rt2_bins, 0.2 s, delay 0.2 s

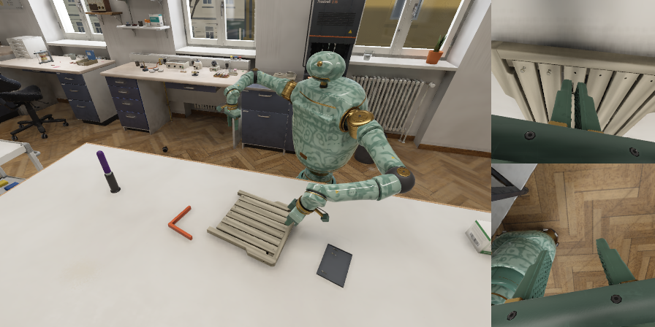R 412 -390 151, 0 0 -100, 17 -98 0, 58. L 519 347 77, 16 -35 -92, 91 42 0, 6. Base. Camera 977 821 823, -39 -71 -58, -88 47 0

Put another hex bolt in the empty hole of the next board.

0 128 128 128 128 128 128 122 129 128 124 128 128 128 255 128 128 128
